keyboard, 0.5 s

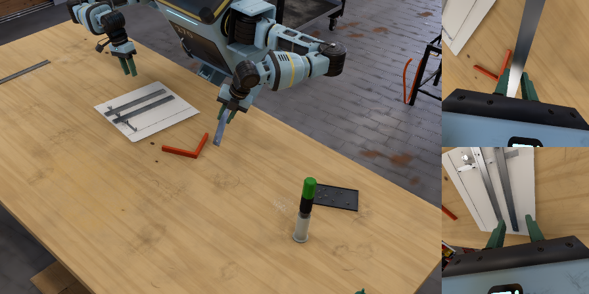R -318 1157 1841, 27 95 -18, -66 31 69, 42. L 47 1157 1557, -33 94 10, 93 35 -16, 24. Base. Camera 2036, 2 64 77, 100 -3 0

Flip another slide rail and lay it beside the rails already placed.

R> a31 r42 s18 k13 q5 l18 z4 L> a112 r38 w38 i5 e3 j19 x24
